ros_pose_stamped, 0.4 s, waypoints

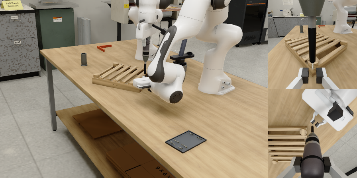R 460 260 301, 0 0 -100, 82 57 0, 35. L 462 281 119, -9 -100 0, -100 9 -1, 12. Camera 1286 1488 658, -49 -79 -38, -86 52 3
right_pose: {position: {x: 0.4599, y: 0.2602, z: 0.3006}, orientation: {x: -0.462, y: -0.887, z: -0.001, w: 0.002}}
right_gripper: {position: 0.0346}
left_pose: {position: {x: 0.4622, y: 0.2809, z: 0.1186}, orientation: {x: 0.476, y: -0.526, z: 0.479, w: 0.518}}
left_gripper: {position: 0.0124}

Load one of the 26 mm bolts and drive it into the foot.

right_pose: {position: {x: 0.4347, y: 0.2039, z: 0.3009}, orientation: {x: -0.508, y: -0.861, z: -0.002, w: 0.001}}
right_gripper: {position: 0.0000}
left_pose: {position: {x: 0.4814, y: 0.3508, z: 0.1116}, orientation: {x: 0.394, y: -0.671, z: 0.506, w: 0.372}}
left_gripper: {position: 0.0136}
